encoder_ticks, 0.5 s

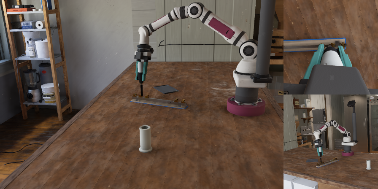R joints 14 49 67 -4 73 -108, 521 -71 131, 10 23 -97, 91 -41 0, 30. Camera 206 1356 516, 20 -93 -31, -98 -20 -4
2210,2609,2809,1999,2879,821,30

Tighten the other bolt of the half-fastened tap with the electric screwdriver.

2210,2613,2817,2007,2867,820,0
